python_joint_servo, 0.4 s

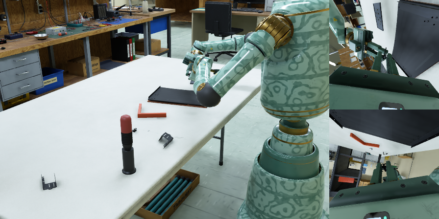R joints 65 24 -65 67 142 -77 -88, 534 -9 132, -18 88 -45, -82 -38 -42, 14. L joints 44 37 -59 117 42 -46 -84, 499 15 145, 56 -69 -46, 11 61 -79, 15. Torso joints 297. Base. Camera -249 1512 648, 48 -79 -38, -86 -52 -2
right.servo_j([1.133, 0.422, -1.136, 1.173, 2.482, -1.345, -1.535])
right.gripper.move(0.014)
left.servo_j([0.763, 0.638, -1.037, 2.046, 0.735, -0.811, -1.474])
left.gripper.move(0.015)
torso.move(0.297)
base.move(0.000, 0.000, 0.000)

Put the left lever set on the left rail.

right.gripper.move(0.000)
left.servo_j([0.770, 0.612, -1.043, 2.013, 0.728, -0.805, -1.481])
